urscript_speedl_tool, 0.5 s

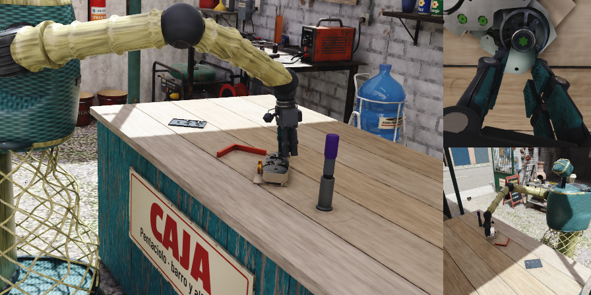R 253 574 1841, 13 99 3, -21 -1 98, 31. Base. Camera 643, 2 30 95, 100 -6 0

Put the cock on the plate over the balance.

speedl(in_tool([0.002, -0.001, 0.007, 0.00, -0.08, -0.03]), a=5)
rq_move(214)
set_base([0.000, 0.000, 0.000])
